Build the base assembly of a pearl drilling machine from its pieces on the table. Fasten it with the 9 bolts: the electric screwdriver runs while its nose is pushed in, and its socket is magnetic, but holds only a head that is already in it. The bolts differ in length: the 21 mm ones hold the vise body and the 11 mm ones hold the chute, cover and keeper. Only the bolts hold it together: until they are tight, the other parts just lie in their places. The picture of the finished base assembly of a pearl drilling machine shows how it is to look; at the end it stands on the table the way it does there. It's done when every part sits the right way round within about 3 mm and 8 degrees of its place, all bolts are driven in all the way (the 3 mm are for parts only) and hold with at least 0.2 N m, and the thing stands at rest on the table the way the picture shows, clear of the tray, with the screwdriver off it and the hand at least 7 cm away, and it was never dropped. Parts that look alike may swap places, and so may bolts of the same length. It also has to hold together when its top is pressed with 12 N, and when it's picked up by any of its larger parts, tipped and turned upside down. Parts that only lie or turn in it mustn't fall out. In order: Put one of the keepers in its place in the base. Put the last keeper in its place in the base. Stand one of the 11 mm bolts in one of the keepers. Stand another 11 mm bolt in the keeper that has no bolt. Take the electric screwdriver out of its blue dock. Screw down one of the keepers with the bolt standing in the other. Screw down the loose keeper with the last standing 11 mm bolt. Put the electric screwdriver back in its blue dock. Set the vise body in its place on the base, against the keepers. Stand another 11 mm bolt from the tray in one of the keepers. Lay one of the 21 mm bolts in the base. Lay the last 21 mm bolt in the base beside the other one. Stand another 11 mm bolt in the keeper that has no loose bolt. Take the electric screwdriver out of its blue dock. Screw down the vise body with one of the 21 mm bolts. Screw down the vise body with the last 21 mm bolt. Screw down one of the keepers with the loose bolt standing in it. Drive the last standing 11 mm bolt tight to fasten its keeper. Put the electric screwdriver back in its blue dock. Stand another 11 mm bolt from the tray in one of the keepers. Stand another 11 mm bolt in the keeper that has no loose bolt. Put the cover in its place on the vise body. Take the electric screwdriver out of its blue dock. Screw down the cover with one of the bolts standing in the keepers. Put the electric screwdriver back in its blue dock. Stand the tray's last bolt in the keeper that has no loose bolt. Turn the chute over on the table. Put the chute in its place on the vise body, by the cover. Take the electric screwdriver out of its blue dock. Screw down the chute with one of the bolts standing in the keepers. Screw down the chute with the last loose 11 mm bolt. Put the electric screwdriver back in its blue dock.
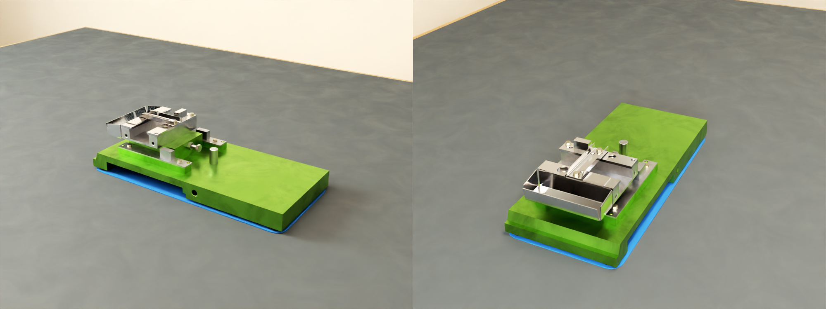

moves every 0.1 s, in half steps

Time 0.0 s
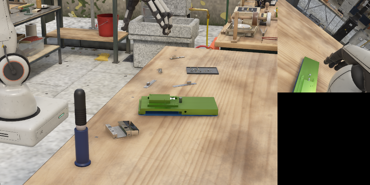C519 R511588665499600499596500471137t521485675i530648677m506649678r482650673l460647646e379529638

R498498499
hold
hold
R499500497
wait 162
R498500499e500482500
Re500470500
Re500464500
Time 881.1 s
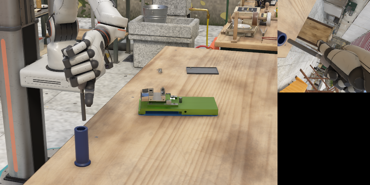C519 R445598543415529457546505412000t592636612i531559604m508554588r483553584l459563595e445535689

Rl500500499
Ri500499496l500500499
Rm500501496r500501497l500500499
Rl500500499
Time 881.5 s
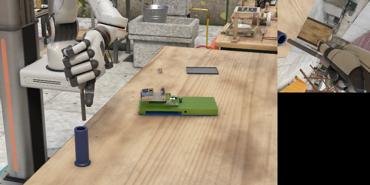C519 R445598543415529457546505412000t592636612i531558603m508554587r484553583l459563594e445535689

Rl500500499
Ri500499496m500501496r499501497l500500499
hold
Rl500500499
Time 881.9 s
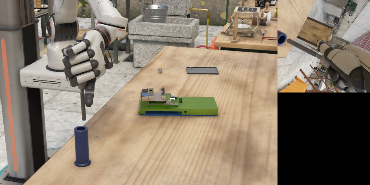C519 R445598543415529457546505412000t593635612i531557602m508553586r483552582l459563593e445535689

hold
Ri500500496m499501496r500501497l500500499
hold
Rl500500499
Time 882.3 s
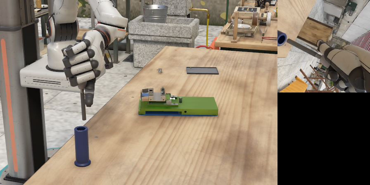C519 R445598543415529457546505412000t593635612i531557601m507553586r484552581l459562593e445535689

hold
Rl500500499
Ri500500496
hold
Rl500500499
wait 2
Rl500500499
R520490509
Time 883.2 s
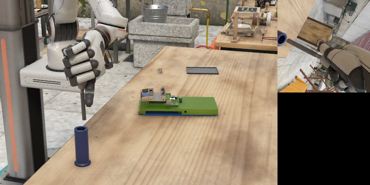C519 R445598543415529457546505412000t593635612i531556600m507553586r484552581l459562592e445535689

R549482516503498497500
R579480523506496496500
R592486524509494495500l500500499
R597492523509494495500
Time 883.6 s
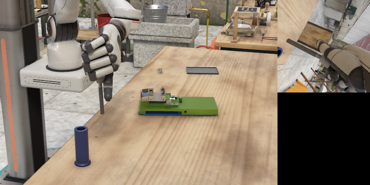C519 R461595547416532455549507413000t593635612i531556600m507553585r484552581l459561592e450536690

R597494528509492495500
R591498536510492496500
R588500544510492496500
R583502550511492494500i500500496
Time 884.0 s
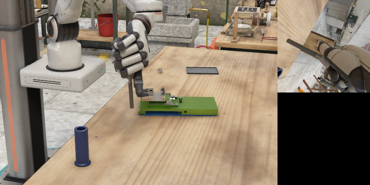C519 R481596553420536453554513417000t593635612i531556600m507553585r484552581l459561592e456537693

R578502557511492494500
R569500562510492496500
R563504568510492496500
R557510572512492497500
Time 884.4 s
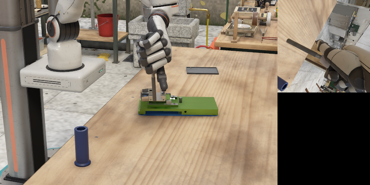C519 R498598566424541451560518422000t593635612i531556600m507553585r484552581l459561592e460535698

R551512574512494497500
R547514578512494497500
R541514582510494498500l500500499
R531514587510494498500
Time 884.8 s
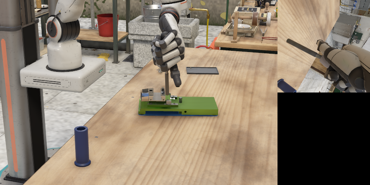C519 R509601583427546449565523427000t593635612i531556600m507553585r484552581l459561592e461531706

R525514591512494498500
R518516590512496498500
R514522591510496498500
R510530591509498499500
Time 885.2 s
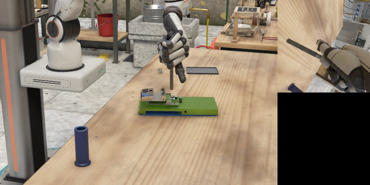C519 R515606602430549448568527432000t593635612i531556600m507553585r484552581l459561592e458526714

R507534587509498499500
R503536575
R496534555
R494532534
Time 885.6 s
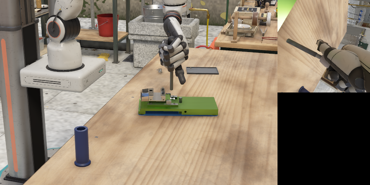C519 R516614618430550449570529434000t593635612i531556600m507553585r484552581l459561592e457524720

R494528519
R496518509
hold
hold
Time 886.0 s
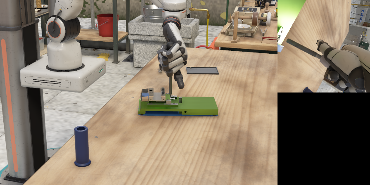C519 R516618621430550449569529434000t593635612i531556600m507553585r484552581l459561592e458524720

R497498501503500499500
hold
hold
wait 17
R499500502
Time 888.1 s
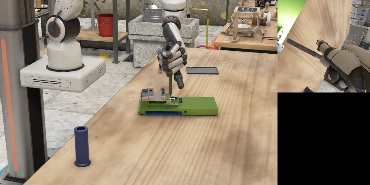C519 R515619621430551450569530434000t593635612i531556600m507553585r484552581l459561592e458524720

R497508507500500500500
R495514511499500502500
R494516508499498502500
R497512503
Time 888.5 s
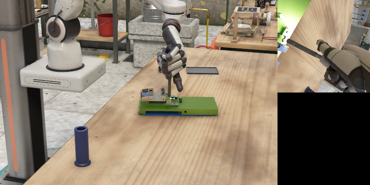C519 R515621622429549449569531434000t593635612i531556600m507553585r484552581l459561592e458525720

R497504501500500500500
hold
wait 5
R497498501
R498502499
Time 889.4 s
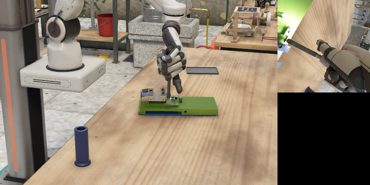C519 R515622622429549449569531434000t593635612i531556600m507553585r484552581l459561592e459525720

R496504498
R497504497
R497504497
R497504497
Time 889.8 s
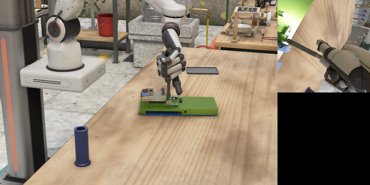C519 R514624621429549449569531434000t593635612i531556600m507553585r484552581l459561592e459525719

R496502498
R498502499
R499496502i500500496m500501497
hold
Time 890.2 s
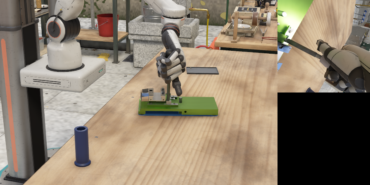C519 R514624621429549449569531434000t593635612i531556600m507553585r484552581l459561592e459525719

Rr499501497
Rm500501496l500500499
hold
hold
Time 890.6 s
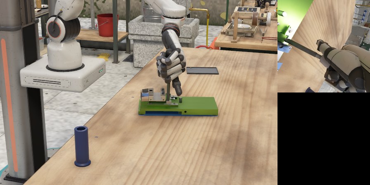C519 R514624621429549449569531434000t593635612i531556599m508552584r483551580l459561591e460525719

Ri500500496l500500499
hold
hold
hold
Rl500500499
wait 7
R497498501
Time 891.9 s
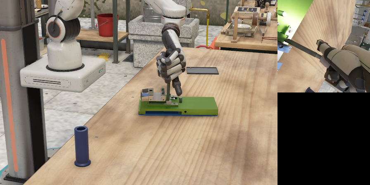C519 R514624621429549449569531434000t593635612i531555599m508552584r483551580l459560591e460525719

hold
R498498504
R502500505
hold
